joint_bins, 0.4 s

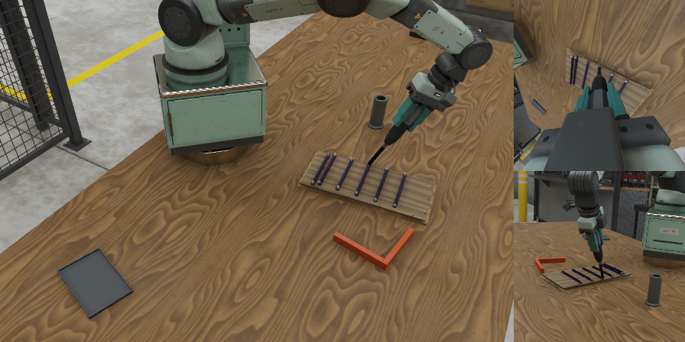R joints -48 66 35 67 -31 83 -85, 224 441 155, -14 -41 -90, 15 89 -43, 30. Camera 1068 -148 809, -74 19 -65, 24 97 1

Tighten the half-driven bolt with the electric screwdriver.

140 109 132 159 129 105 136 0
